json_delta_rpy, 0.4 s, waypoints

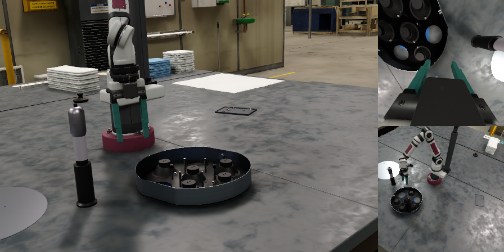R 290 -171 128, 6 1 -100, -33 -94 -2, 55. Camera 1169 -741 435, -73 63 -27, 66 75 -5

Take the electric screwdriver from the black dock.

{"arm": {"position": {"x": -38.1, "y": -89.4, "z": 31.6}, "rotation": {"roll": -0.5, "pitch": 3.4, "yaw": -24.2}, "grip": 0.77}}
